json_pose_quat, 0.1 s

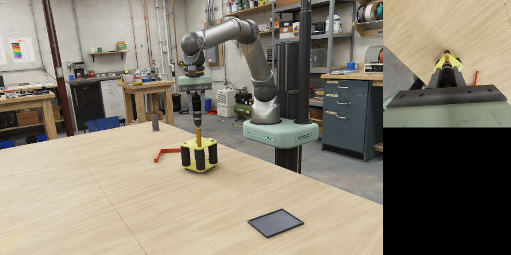R 602 246 237, 0 0 -100, 87 -50 0, 30. Base. Camera 1103 1093 426, -47 -85 -24, -86 50 -7
{"arm": {"position": [0.602, 0.246, 0.237], "rotation": [0.001, 0.866, 0.500, -0.001], "gripper": 0.030}, "base": [0.000, 0.000, 0.000]}

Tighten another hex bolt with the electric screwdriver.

{"arm": {"position": [0.602, 0.247, 0.231], "rotation": [0.000, 0.866, 0.500, -0.001], "gripper": 0.001}}
